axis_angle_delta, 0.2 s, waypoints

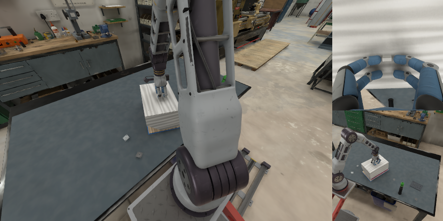R 737 -213 162, -1 -4 -100, 90 -44 1, 23, tips 18 -20 130, 18 20 131, -18 20 130, -18 -20 131. Base. Camera 276 138 616, 53 -45 -72, -65 -76 0

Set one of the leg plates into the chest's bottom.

position: 0.0 0.0 1.1; gripper: 2.9; thumb: 0.0 -0.3 0.0; index: 0.0 0.3 0.0; middle: 0.0 0.3 0.0; ring: 0.0 -0.3 0.0
base: 0.0 0.0 0.0
